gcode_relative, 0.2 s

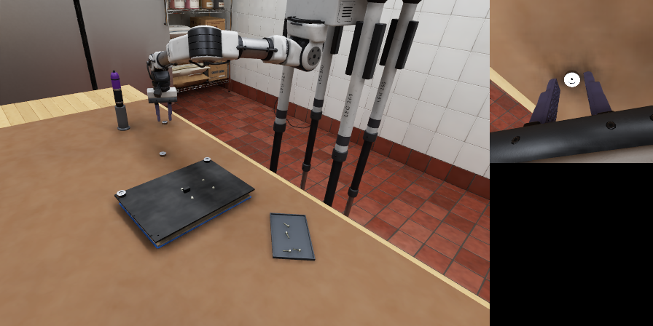R 563 -412 27, 0 1 -100, 91 -42 0, 34. Base. Camera 1101 641 529, -59 -61 -52, -74 67 6

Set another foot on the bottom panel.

G91 G1 X0.2 Y-1.0 Z-4.9
